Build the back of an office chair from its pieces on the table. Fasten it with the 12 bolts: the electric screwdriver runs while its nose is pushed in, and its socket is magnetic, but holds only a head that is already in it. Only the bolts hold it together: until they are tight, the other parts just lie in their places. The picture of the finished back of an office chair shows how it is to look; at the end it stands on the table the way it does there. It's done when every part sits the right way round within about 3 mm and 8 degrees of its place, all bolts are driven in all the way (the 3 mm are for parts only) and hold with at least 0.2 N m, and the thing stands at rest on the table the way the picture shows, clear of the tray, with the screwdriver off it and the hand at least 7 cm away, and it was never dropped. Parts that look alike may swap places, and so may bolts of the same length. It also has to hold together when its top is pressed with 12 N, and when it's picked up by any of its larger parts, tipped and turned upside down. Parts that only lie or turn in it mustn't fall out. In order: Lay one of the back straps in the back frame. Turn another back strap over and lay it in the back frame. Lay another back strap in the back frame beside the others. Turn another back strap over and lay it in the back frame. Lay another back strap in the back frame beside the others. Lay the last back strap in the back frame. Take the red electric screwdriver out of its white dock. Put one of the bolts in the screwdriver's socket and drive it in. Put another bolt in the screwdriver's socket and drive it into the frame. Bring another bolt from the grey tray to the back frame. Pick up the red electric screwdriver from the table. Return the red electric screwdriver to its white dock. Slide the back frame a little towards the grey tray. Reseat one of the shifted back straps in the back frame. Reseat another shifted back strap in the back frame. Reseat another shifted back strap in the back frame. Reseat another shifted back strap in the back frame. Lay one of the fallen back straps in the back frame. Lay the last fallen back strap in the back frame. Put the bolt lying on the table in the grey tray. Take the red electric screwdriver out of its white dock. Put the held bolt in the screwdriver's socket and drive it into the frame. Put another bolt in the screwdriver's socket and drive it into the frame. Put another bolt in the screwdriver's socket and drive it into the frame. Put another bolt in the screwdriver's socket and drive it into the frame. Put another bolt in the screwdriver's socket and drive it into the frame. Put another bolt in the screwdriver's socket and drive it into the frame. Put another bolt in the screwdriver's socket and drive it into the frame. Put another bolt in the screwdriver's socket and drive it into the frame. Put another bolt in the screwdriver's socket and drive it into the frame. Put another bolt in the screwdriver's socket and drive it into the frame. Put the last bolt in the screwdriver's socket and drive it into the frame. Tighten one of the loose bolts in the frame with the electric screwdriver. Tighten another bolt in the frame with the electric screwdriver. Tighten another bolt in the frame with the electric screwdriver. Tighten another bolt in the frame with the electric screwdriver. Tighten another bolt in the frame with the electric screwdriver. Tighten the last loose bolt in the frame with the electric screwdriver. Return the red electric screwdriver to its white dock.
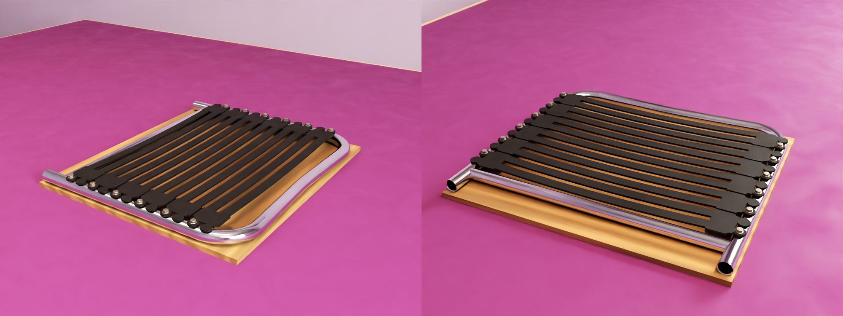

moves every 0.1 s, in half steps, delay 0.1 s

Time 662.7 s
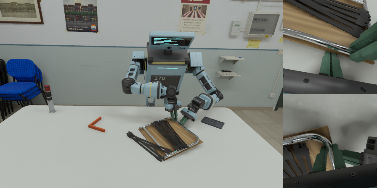C522 R568655503518598489589489545016e483602530 L575662493437569463449499586002e664635566

hold
hold
hold
hold
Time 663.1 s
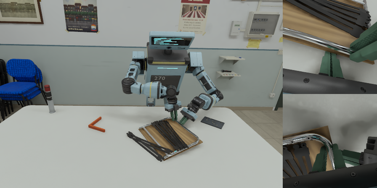C522 R568655503518598489589489545016e483602530 L575662493437569463449499586002e664635566

hold
hold
hold
hold
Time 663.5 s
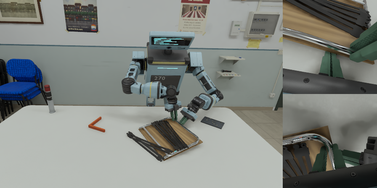C522 R568655503518598489589489545016e483602530 L575662493437569463449499586002e664635566

hold
hold
hold
hold
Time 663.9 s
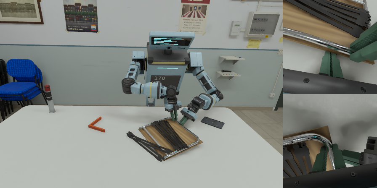C522 R568655503518598489589489545016e483602530 L575662493437569463449499586002e664635566

hold
hold
hold
hold
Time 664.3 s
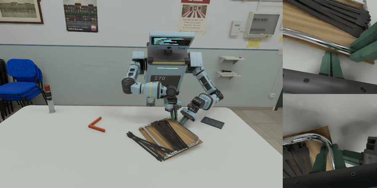C522 R568655503518598489589489545016e483602530 L575662493437569463449499586002e664635566

hold
hold
hold
R498498498
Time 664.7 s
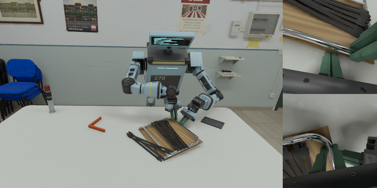C522 R568655503518598489589489545016e483602530 L575662493437569463449499586002e664635566

R498496498500502498500
R498494498
R496494498
R496494498500502498500
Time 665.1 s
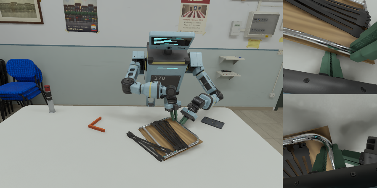C522 R567655503519598489589488545016e483602530 L575662493437568463449499586002e664635566

R498494498
hold
R500494498
hold
hold
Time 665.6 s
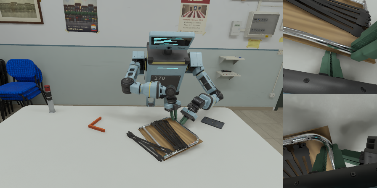C522 R567654503520597489588487545016e482602530 L575662493437568463449499586002e664635566

R498492498500502500500
hold
hold
hold
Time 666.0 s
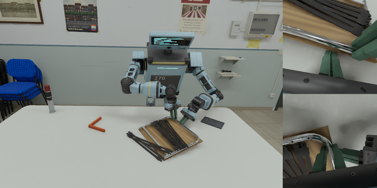C522 R567653503521597489588486545016e482601530 L575662493437568463449499586002e664635566

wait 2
L504500502
L508500505
L513500507
L517500507
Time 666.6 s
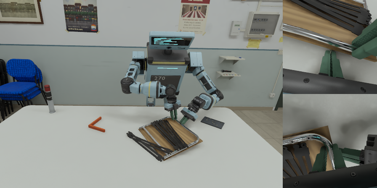C522 R567653503520597489588486545016e482601530 L576662493437568463449499586002e665635567

L521500510
L525496514
L529488516
L533478517
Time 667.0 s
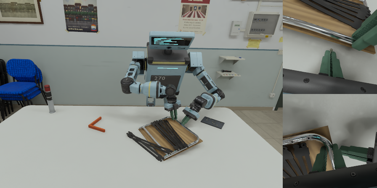C522 R567653503520597489588486545016e482601530 L580662496437568463449499586002e669634570

L538470519
L542464521
L546456520
L546452520
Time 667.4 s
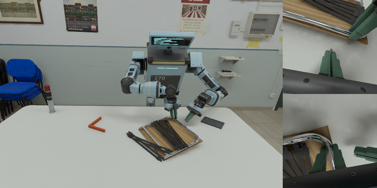C522 R567653503520597489588486545016e482601530 L588655500437568463449499586002e677630574

L540456519
L531466516
L521476512
L513486507
